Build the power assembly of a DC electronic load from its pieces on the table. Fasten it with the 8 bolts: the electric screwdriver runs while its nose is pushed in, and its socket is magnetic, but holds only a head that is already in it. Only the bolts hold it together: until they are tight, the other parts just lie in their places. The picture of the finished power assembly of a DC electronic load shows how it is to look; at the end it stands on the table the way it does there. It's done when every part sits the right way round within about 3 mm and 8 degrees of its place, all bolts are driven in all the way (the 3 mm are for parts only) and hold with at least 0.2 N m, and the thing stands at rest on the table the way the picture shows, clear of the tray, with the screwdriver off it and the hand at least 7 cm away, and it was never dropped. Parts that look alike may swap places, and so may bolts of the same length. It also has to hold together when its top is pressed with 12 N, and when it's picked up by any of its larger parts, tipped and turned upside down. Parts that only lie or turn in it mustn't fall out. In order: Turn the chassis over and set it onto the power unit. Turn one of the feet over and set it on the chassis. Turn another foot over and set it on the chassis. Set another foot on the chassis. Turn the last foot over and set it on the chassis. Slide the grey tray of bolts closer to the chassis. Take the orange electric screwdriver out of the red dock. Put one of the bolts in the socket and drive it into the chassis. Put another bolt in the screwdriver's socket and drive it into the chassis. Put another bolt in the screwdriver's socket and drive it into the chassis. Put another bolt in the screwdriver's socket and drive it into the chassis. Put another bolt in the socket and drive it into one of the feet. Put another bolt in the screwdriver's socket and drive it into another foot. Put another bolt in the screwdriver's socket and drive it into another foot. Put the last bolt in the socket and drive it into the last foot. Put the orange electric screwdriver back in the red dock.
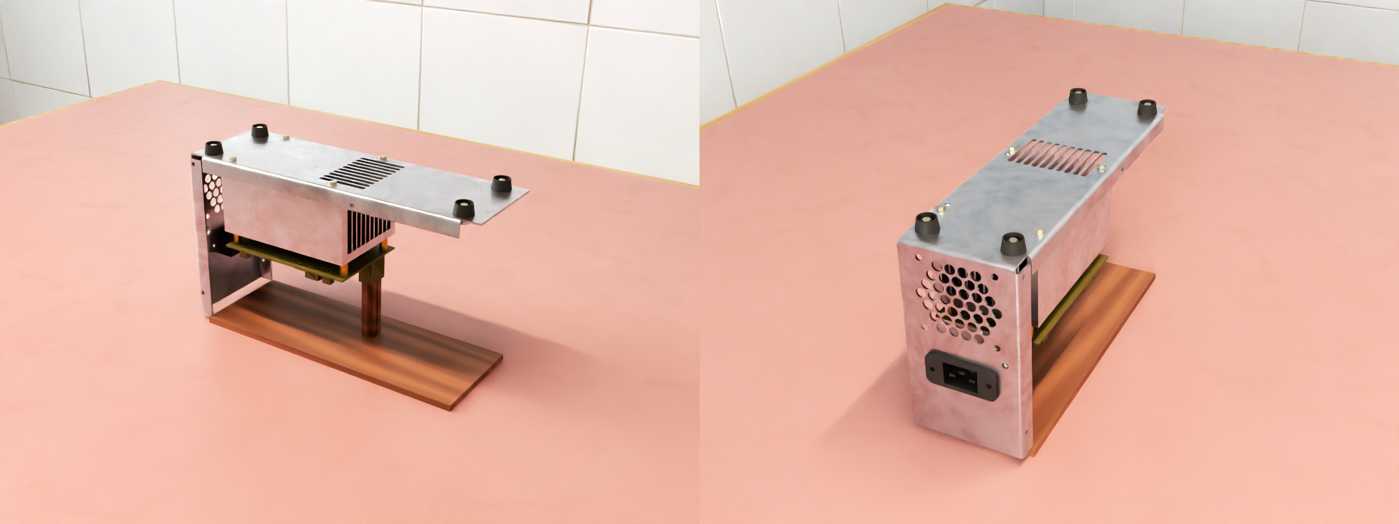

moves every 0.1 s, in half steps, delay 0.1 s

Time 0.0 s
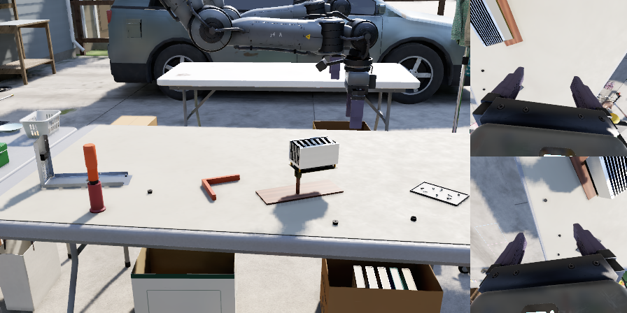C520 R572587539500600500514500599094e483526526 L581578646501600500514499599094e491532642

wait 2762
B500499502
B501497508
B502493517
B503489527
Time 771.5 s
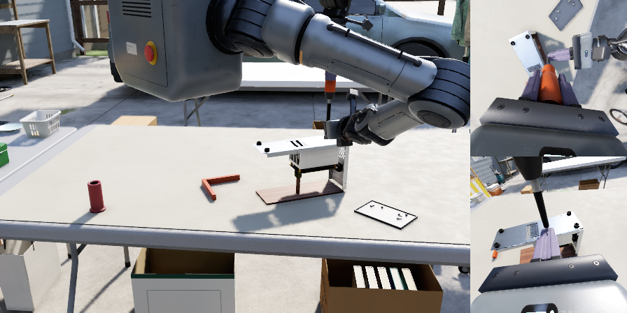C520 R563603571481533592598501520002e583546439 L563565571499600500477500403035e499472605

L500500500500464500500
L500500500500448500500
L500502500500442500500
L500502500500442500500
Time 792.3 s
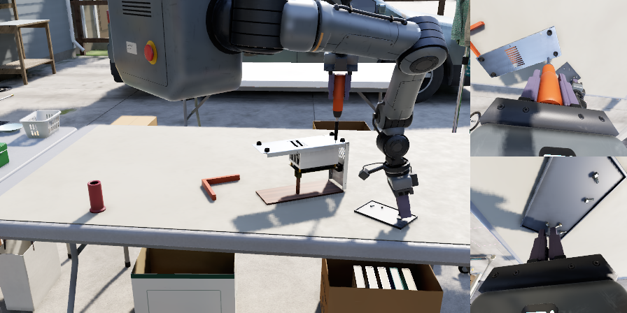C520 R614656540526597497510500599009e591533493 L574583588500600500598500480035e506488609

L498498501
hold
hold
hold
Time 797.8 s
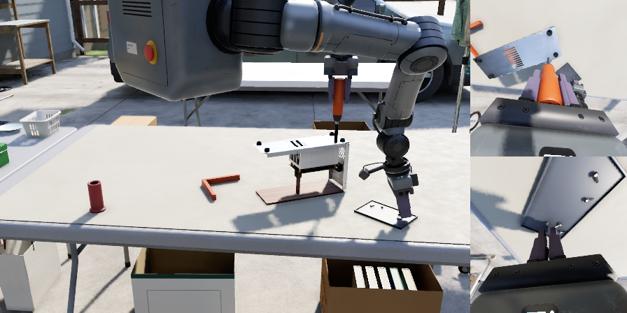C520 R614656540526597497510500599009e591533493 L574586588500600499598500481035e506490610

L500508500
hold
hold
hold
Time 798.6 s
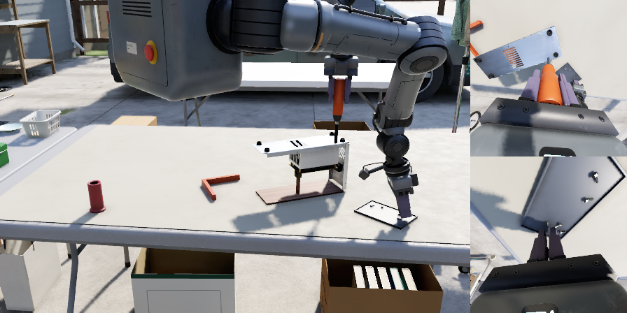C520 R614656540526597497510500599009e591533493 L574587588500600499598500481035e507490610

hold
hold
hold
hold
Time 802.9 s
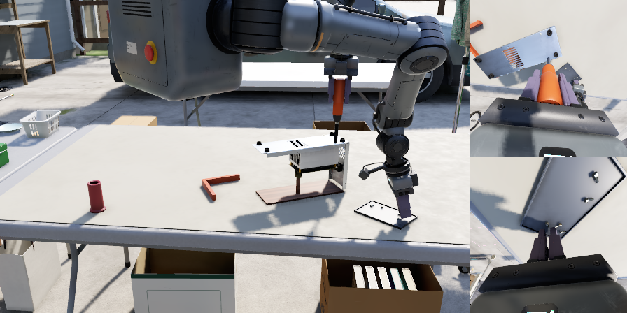C520 R614656540526597497510500599009e591533493 L574587588500600499598500481035e507490610

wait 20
R500502500 L498504499
R500504500 L498502499
R500508500 L500498500
R500512500 L500490500
R500512500 L498478499
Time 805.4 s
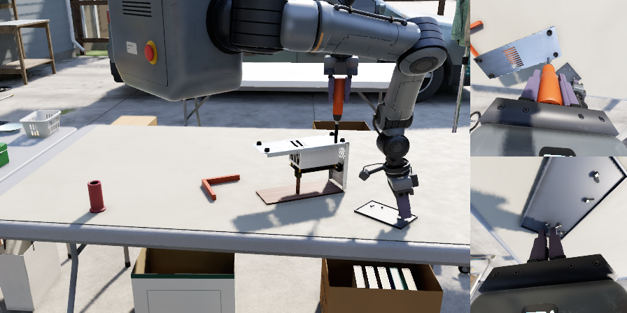C520 R614657540525597497510500599009e590534493 L574586588500600499598500481035e506490610

R500508500 L498460501
R501504502 L499466502
L502486501
hold
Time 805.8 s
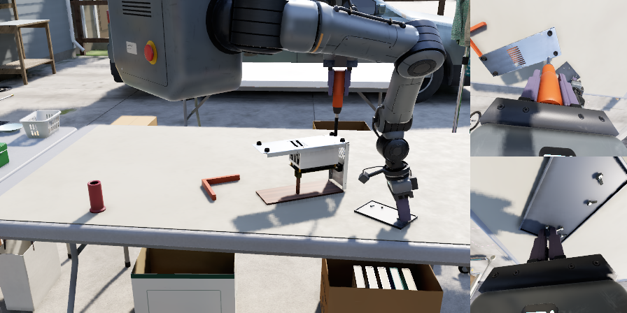C520 R614659540525597497510500599009e590535494 L573580589500600500598500481035e505486610

R500502500500500500491 L500498500
hold
hold
hold
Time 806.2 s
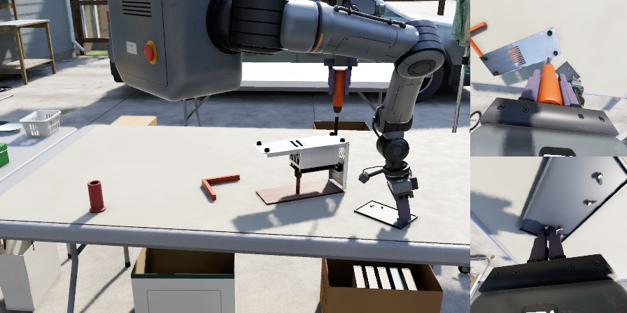C520 R614659540525597497510500599009e590535494 L573580589500600500598500480035e505486610

hold
hold
hold
hold
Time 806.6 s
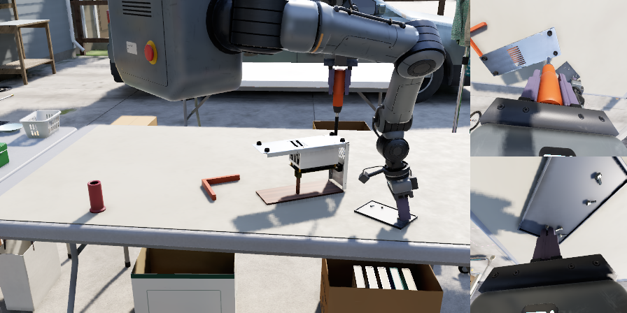C520 R614659540526597497510500599002e590535494 L573580589500600500598500480035e505486610

hold
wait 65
R501496498 L499494498
R498488499 L496490493
R495476503501502502500 L493482488e492484498
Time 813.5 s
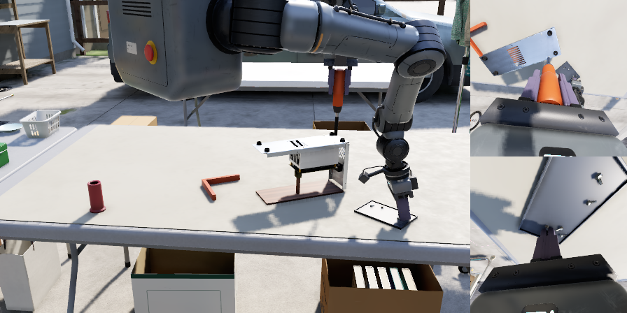C520 R614659540525597497510500599002e590535494 L573580588500600500598500480035e505486610

R488464507500504506500 L490474483
R479456511502510517500 L487468478
R467452516504516526500 L486464474
R453450523506522534500 L487462472
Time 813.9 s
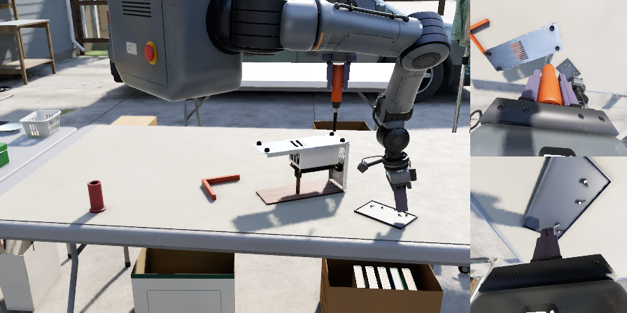C520 R611651541519598497514500599002e592530491 L571575585500600500598500480035e503482609

R443448531510526542500 L487462472
R438448533514526543500 L485462471
R437450535514526543500 L482462473
R439450538516528543500 L482464473
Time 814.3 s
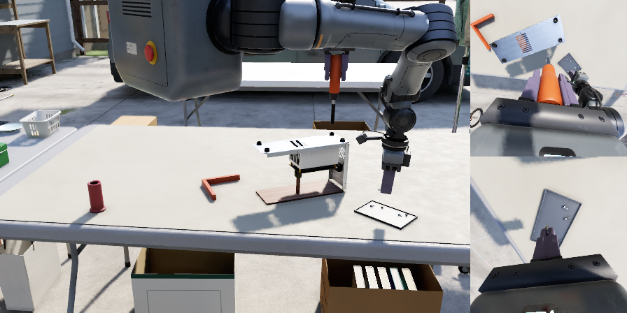C520 R599640547491600504532499595002e593527487 L568566578500600500598500481035e501478608

R441448538520528542500 L485466478e487476493
R441446536522528541500 L487474480
R439444536524528541500 L488482482
R441442538527528540500 L493494488
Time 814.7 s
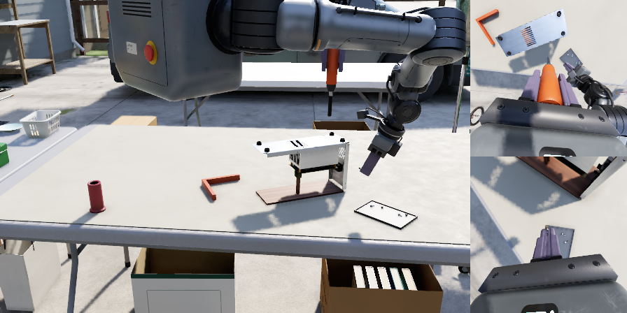C520 R586628556463590522551500586002e594528477 L564560573500600500598500481035e499473606

R442440539528528536500 L498502493
R445440537530528535500 L499508496
R449442538533528533500 L500512500
R456448534532526529500 L500512500
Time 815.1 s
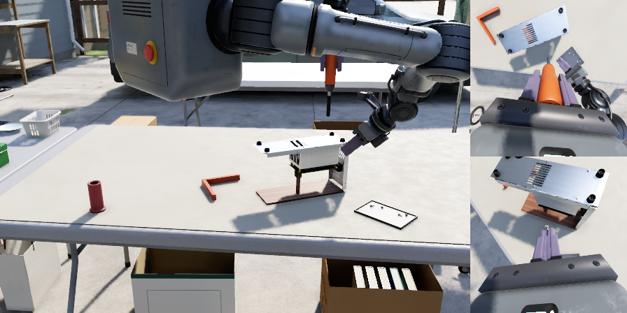C520 R573615564448570548568500573002e593534463 L563560571500600500598500480035e499473606

R461454529527522523500 L500508500
R471466524520516518500 L500506500
R481478516513510512500 L500504500
R492488506509506506500
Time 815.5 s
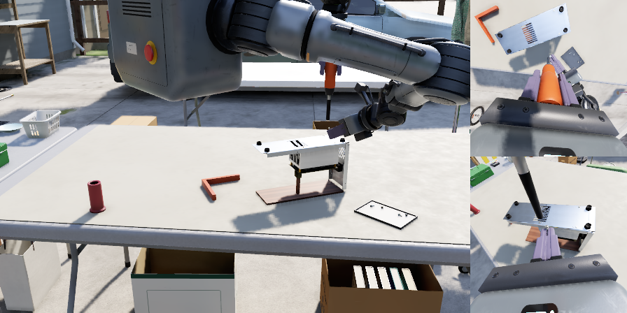C520 R564605570447549569579501561002e589541452 L563562571500600500598500480035e500475607

hold
R500500500
hold
hold
hold
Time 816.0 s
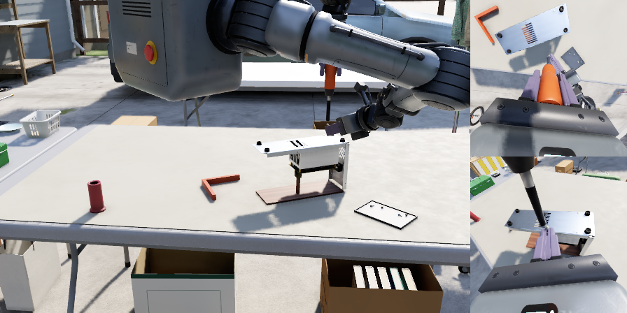C520 R563603571447545572581501559002e589542451 L563563571500600500598500480035e500475607

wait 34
L501502504
L502508507
L502510507
L501508504
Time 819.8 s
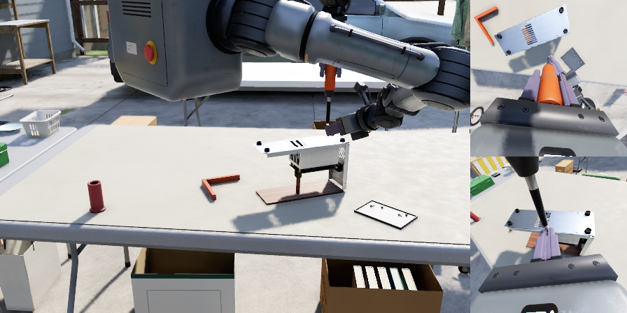C520 R563603571447545572581500559002e589542451 L563564572500600500598500480035e500475607

L499504502
L500502500
L500502500
hold
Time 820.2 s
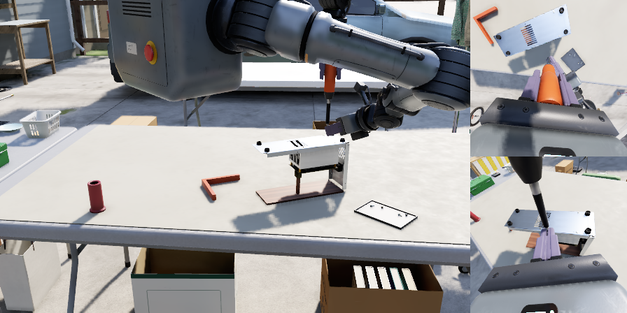C520 R563603571447545572581501559002e589542451 L563565572500600500598500481035e500476608

L500500500
hold
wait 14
L500500500500518500500
L500502500500542500500
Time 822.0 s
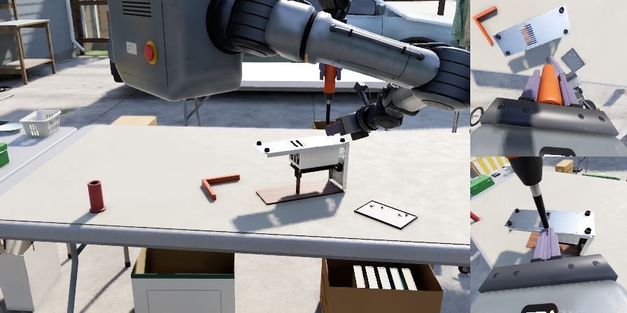C520 R563603571447545572581501559002e589542451 L563566572500600500598500480035e500476608

L500500500500556500500e495484488
L500500500500558500500
L500500500500558500500
L499500502500558500500
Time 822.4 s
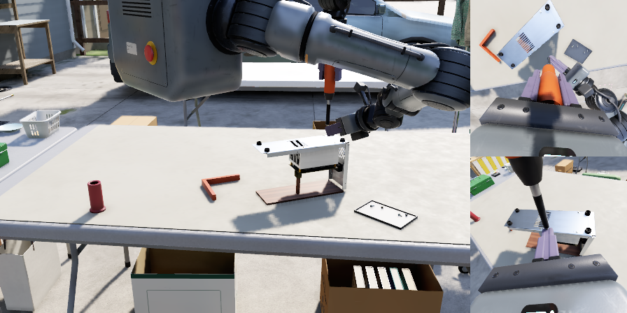C520 R563603571447545572581500559000e589542451 L563566572500600499584500445035e499474606

L500500500500558500500
L500500500500558500500
L500498500500558500500e494482482
L500498500500556500500
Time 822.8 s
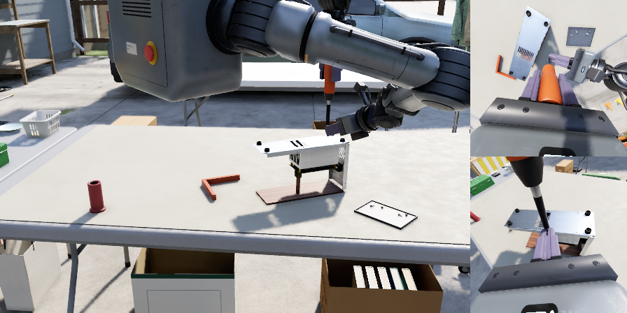C520 R563604571447545572581501559002e589542451 L563566572500600499551499414035e498471604

L500498500500550500500
L500498500500546500500
L500498500500546500500
L500498500500544500500
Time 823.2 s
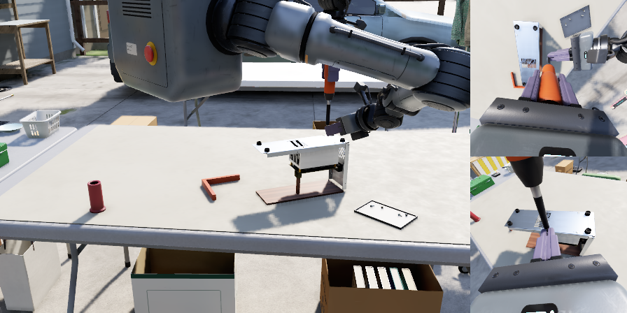C520 R563603571447545572581500559002e589542451 L563566572499600499514499401035e497468601

L500498500499542502500
L502496501499538502500
L500498500500524500500
L501496498500510500500
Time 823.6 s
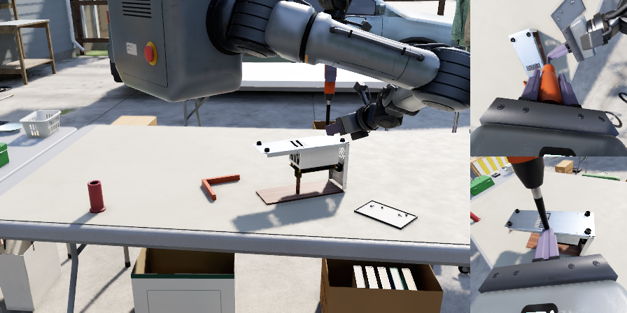C520 R563603571447545572581500559000e589542451 L563566572499600499481499402035e497466599

hold
L500496500
L500496500
hold
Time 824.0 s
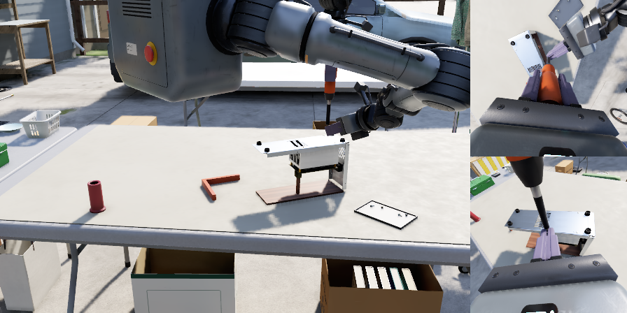C520 R563603571447545572581500559002e589542451 L563566572499600500477499403035e497466599

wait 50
L500498500
R500500500500500500515 L500500500
R499500502500500500510
hold
hold
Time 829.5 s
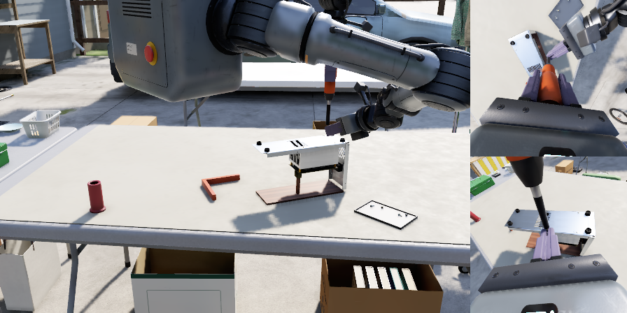C520 R563603571447545572581501559002e589542451 L563566572499600500477499403035e497466599

hold
hold
R500500500
R503500497e502490501
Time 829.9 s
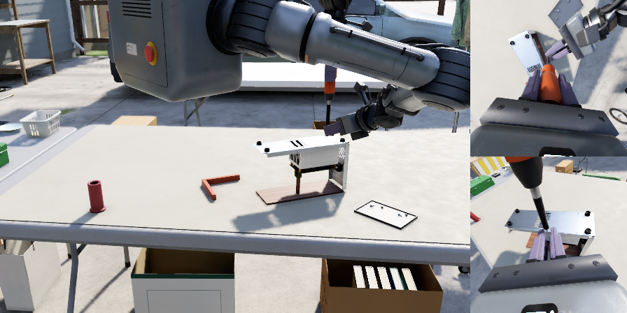C520 R563603571447545572581501559012e589542451 L563566572499600499477499403035e497466599

R507500489 L500496500
R515502481498500499500 L502494501
R521506474497500497500
R533514469491502494500 L499498502
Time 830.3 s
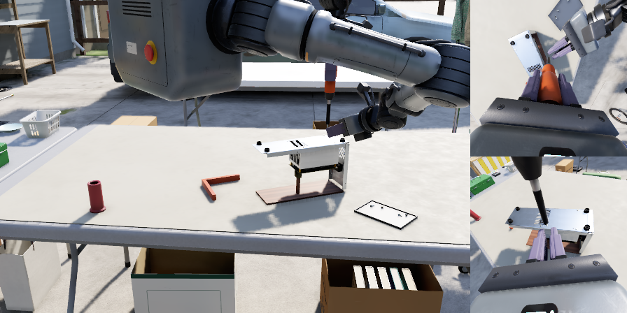C520 R565604568447546571581501559012e589541450 L563566572499600499477499403035e497465599

R544528464483502487500 L497498505
R558546461472504480500 L488500513
R567562464461508473503 L479504526
R573572465454508470500 L467510541e474492530
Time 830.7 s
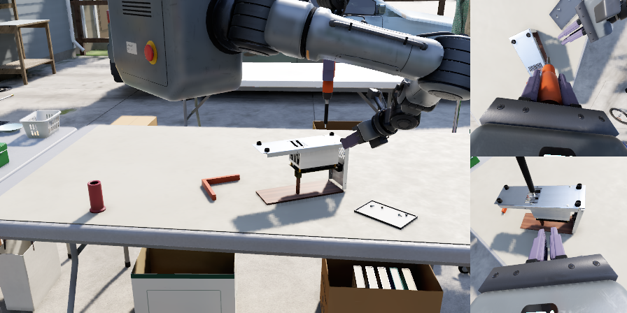C520 R576612560456563564582501557012e589537448 L561566574499600499477499403035e496465600

R579576467450508469500 L454518556
R581578467446508468494 L446526565
R579578465444508467500 L443530568
R579578465446508468500 L447530561
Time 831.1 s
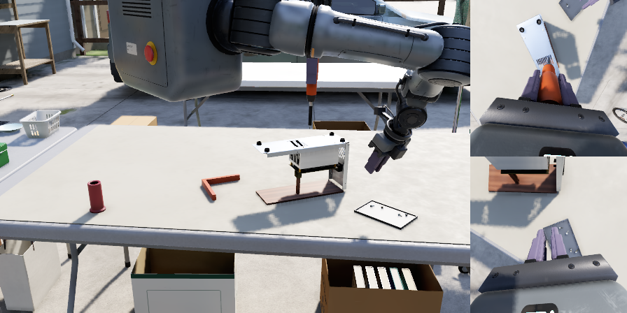C520 R593629553477590536586501551015e592534460 L550571587499600499477499403035e489464610

R577578464446510468500 L456532551e472526561
R569574466452508471500 L468532537e482540561
R556566473458506477500 L481530526
R541558478469504484500 L491522512
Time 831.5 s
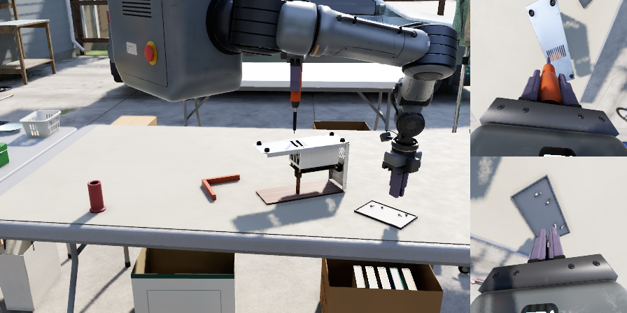C520 R609645545499600501589500546008e592536482 L542578597499600499477499403035e483470623

R522550487482502489500 L497514503
R510538494 L498508499
R502526501
R500514500498502499500
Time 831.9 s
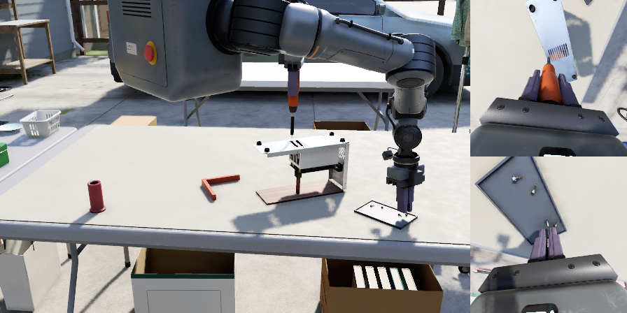C520 R614655543505599489590500544008e588542495 L541582598498600499477499403035e483472625

hold
R499502502
hold
R500500500
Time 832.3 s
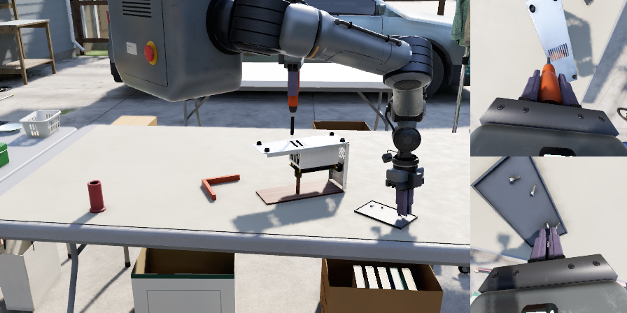C520 R614656543505599488590500543008e587543497 L541582598499600499477499403035e483472625

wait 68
L502498501
L504500501
L506502502
L506504502
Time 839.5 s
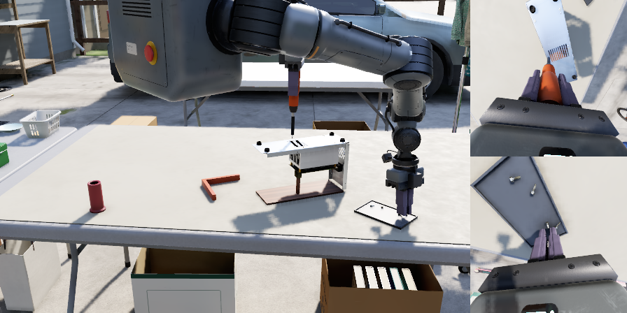C520 R614656543505599488590500543008e587543496 L541582598499600499477499403035e483472625

L502502501
L500502500501500498500
L500504500
hold
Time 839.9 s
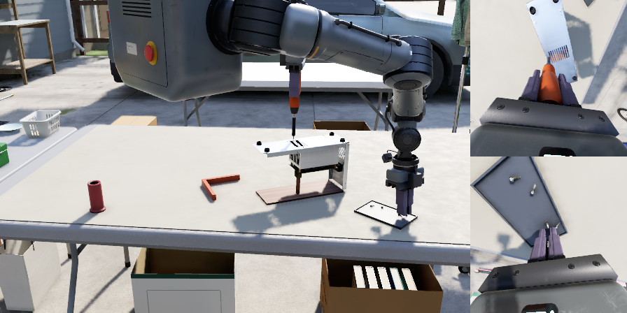C520 R614656543505599488590500543008e587543496 L542583598499600499477499403035e484473625

L502500501
L501500502
L499500504
L495500503
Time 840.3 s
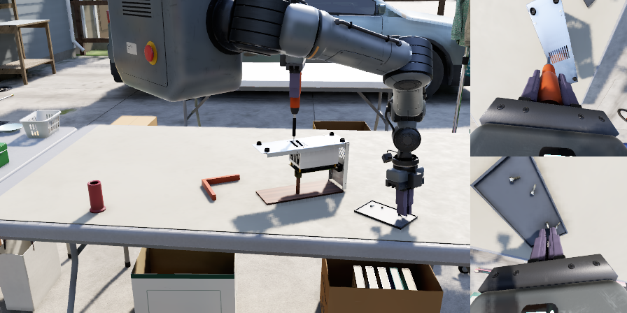C520 R614656543505599488590500543008e587543496 L542583598499600499477499403035e484473625

L494500498
L497500495
L500500494
L501502496
